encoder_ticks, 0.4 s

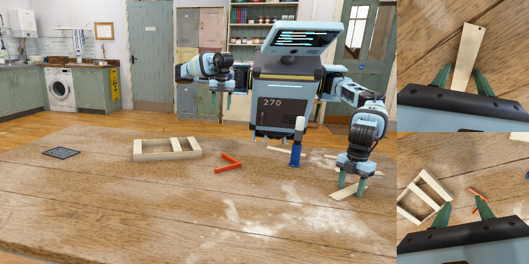R joints 130 59 -79 115 102 -105 57, 451 -291 232, 0 0 -100, 0 100 0, 56. L joints 114 19 -96 46 92 -79 161, 679 226 12, 0 0 -100, 71 70 0, 56. Torso joints 348. Base. Camera 1631 -119 491, -93 -22 -31, -23 97 2
3528,2723,1149,3352,3209,857,2699,56,3349,2269,950,2567,3089,1145,3885,56,348,0,0,2048

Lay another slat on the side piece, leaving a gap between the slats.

3528,2723,1149,3352,3209,857,2699,56,3349,2268,950,2567,3089,1145,3885,26,348,0,0,2048
